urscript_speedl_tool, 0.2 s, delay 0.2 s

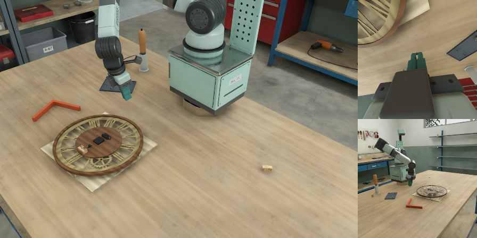R -191 710 1055, 19 97 13, -58 0 81, 6. Camera 791, 1 62 79, 100 -2 0

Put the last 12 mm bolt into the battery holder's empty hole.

speedl(in_tool([0.072, -0.039, -0.015, -0.11, 0.26, -0.64]), a=5)
rq_move(255)
